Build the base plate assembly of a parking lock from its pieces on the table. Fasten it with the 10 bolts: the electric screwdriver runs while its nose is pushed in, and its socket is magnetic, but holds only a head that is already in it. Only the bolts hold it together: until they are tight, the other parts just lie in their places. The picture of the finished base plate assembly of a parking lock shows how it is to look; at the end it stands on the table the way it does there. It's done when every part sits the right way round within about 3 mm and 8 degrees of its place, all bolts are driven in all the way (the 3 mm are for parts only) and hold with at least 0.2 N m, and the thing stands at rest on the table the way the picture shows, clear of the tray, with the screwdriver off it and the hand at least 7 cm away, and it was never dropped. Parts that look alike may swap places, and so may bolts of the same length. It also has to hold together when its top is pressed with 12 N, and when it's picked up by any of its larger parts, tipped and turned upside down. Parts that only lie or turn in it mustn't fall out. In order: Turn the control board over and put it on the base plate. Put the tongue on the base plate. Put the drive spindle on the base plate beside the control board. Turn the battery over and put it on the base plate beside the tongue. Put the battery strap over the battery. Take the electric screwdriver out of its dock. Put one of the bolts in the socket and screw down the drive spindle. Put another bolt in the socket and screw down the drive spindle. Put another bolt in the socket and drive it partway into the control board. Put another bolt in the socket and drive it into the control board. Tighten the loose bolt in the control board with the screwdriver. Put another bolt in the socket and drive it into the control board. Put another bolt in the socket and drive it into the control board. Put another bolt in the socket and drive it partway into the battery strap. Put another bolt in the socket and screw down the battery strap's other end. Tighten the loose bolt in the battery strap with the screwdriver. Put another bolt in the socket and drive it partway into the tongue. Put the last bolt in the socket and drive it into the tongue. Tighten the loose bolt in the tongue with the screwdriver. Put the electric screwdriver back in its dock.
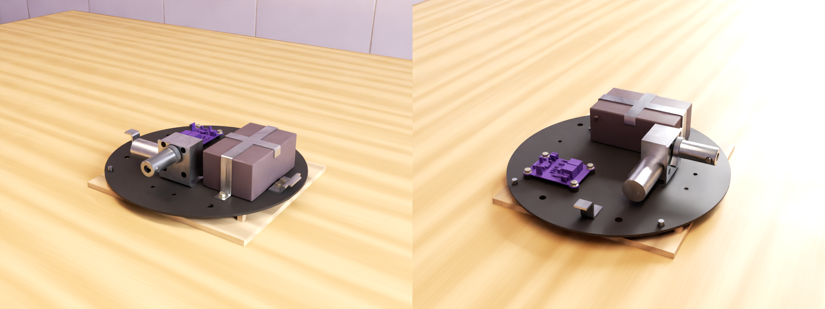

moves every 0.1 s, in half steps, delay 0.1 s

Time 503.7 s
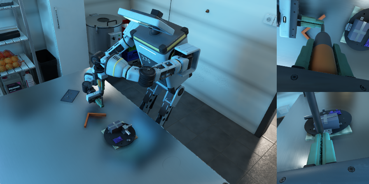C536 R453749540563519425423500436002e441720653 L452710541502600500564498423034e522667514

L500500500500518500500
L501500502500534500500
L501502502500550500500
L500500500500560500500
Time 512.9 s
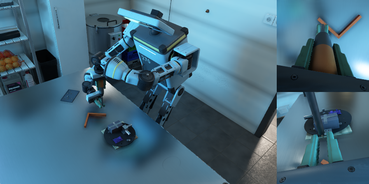C536 R453749540563519425423500436016e441721653 L452711540502600499412501453034e522674515

hold
hold
hold
hold
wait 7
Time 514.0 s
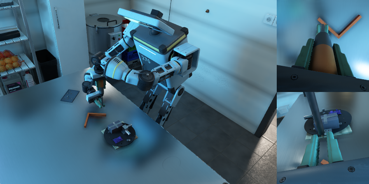C536 R453749540563519425423500436016e441721653 L452711540502600499412501453034e522674515

hold
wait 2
R496500505 L500494500
R492498513 L500486500e502484499
R479496526498500504500 L504480492501504502500e508472491
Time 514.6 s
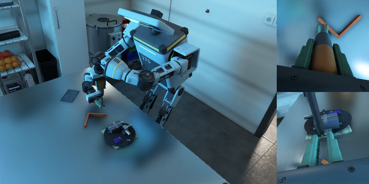C536 R453749540563519425423500436016e441721653 L452711540502600499412501453034e522674515

R467494535496498511493 L509476476501512502500e516464481
R453502543495492526500 L519482453500522500500
R447510545493486548500e469466526 L531496432500532500500
R438512547490480563500 L537504419500540500500
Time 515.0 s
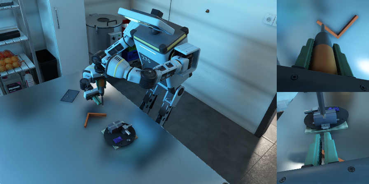C536 R446749548563523426425491434007e439718658 L454708535502600499408501461034e525669512

R437520550487474570500 L538510414500544500500e552500456
R436522551489470571500 L536510415500544500500
R434520552490466570500 L538510414500544500500
R433518551492460569500 L538510414500544500500
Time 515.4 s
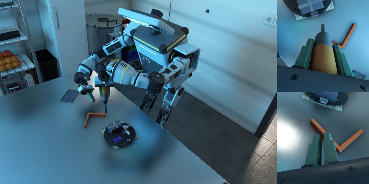C536 R434752557558545432447457427007e433710663 L461709519501600499401501488034e536669502

R432518549495456566500 L539508413501544502500
R433516548497454562500e481462502 L538508414501544502500
R435516549499450561500 L537510412500544500500
R434516552502446559500 L533516420500540500500
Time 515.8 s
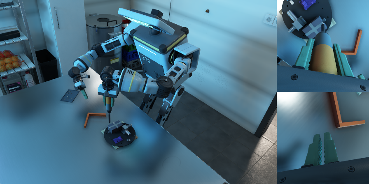C536 R418757569546572447506438421007e429703665 L470712497500600499403500525034e546671495

R433516553504442555500 L527522437498534501500e530502487
R431514552506440551500 L519532458498524501500
R431514552509438548500 L509538478500512500500
R434518552514436545500 L504538492
